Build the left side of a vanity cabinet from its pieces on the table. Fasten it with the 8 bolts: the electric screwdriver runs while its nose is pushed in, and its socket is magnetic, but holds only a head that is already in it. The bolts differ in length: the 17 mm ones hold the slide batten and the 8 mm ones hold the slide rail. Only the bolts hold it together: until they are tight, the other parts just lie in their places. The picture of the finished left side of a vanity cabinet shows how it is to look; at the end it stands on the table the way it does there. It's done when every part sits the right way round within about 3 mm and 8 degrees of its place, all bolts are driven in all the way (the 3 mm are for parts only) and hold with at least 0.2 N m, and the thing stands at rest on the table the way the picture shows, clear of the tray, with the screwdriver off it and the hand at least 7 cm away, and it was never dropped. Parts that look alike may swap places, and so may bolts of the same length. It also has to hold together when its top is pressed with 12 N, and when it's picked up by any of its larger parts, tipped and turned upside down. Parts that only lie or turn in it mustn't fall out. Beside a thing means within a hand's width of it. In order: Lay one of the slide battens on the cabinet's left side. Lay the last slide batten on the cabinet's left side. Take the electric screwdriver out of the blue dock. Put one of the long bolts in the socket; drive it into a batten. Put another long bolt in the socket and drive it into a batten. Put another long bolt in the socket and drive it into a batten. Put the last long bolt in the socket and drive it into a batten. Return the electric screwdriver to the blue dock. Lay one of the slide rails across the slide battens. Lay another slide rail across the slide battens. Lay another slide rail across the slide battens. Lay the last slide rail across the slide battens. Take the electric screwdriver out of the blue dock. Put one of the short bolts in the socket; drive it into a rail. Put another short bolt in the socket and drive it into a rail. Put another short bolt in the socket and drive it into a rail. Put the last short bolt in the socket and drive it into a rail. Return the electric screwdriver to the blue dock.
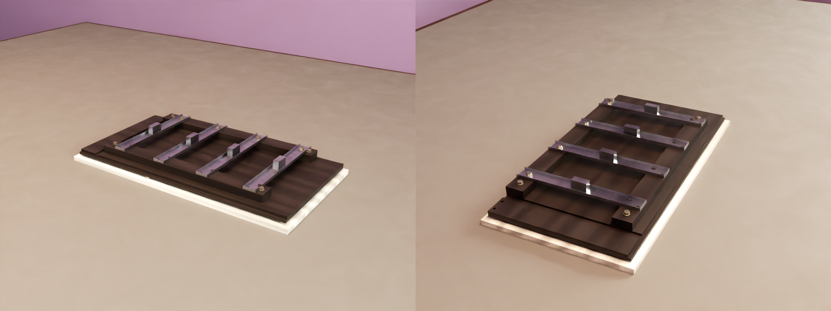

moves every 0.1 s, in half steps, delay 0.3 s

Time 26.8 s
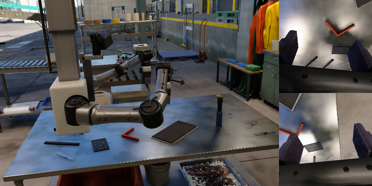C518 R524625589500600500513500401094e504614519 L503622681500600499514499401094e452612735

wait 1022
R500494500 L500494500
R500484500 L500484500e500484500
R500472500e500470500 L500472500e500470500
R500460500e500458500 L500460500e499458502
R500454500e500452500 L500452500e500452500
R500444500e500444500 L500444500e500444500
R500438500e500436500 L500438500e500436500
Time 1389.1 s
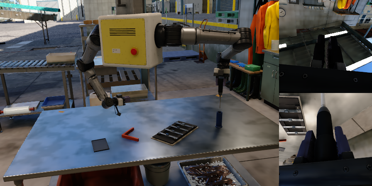C518 R626631667489597478588500453035e632547605 L469665721584505555445501584008e395591713

R500536500
R500542500
R500546500
R502548501
R502550501
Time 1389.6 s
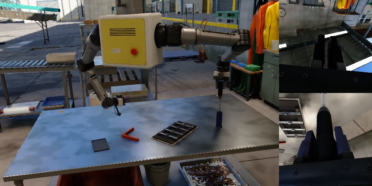C518 R626637667488597478588500453035e631551607 L469665721584505555445501584008e395591713

R502550501
R502548501e490522522
R500546500
R500538500
R501530498
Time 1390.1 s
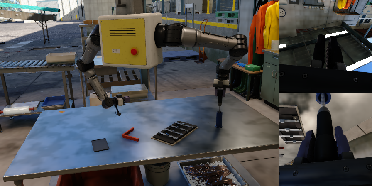C518 R626651667488597478589500453035e629558612 L469665721584505555445501584008e395591713

R502520501
R502514501
R499512502
R500512500
R502508501
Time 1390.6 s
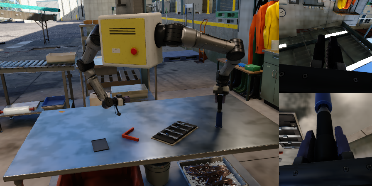C518 R626662667488597478588500453035e627563616 L469665721584505555445501584008e395591713

hold
R500500500
hold
hold
hold
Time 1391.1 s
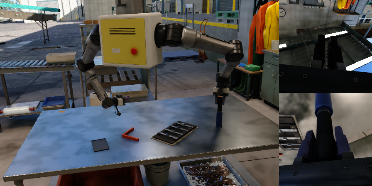C518 R626664667488597478588500453035e626565617 L469665721584505555445501584008e395591713

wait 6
R502500501500500500536
hold
hold
R500500500
hold
hold
hold
hold
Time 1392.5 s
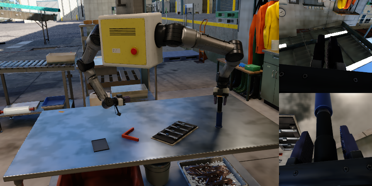C518 R626664667488597478588500453056e626565617 L469665721584505555445501584008e395591713

R500496500
R500486500
R500472500
R501454503
R501442503
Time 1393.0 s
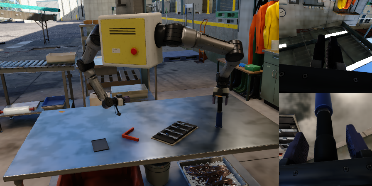C518 R626664667489597478588500453071e626565617 L469665721584505555445501584008e395591713

R502438501e514460484
R500446500
R500460500
R498478499
R498490499
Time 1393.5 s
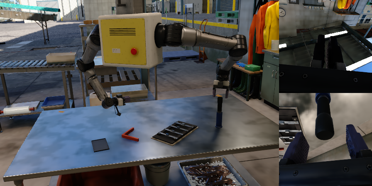C518 R626650667489597478589500453071e629558612 L469665721584505555445501584008e395591713

hold
hold
hold
hold
hold
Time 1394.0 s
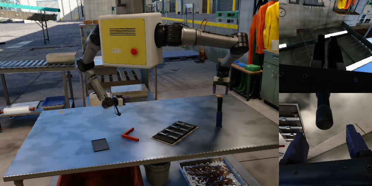C518 R626646667489597478588500453071e630554610 L469665721584505555445501584008e395591713

hold
hold
hold
hold
hold
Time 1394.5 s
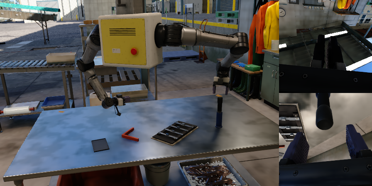C518 R626646667489597478588500453071e630554610 L469665721584505555445501584008e395591713

done
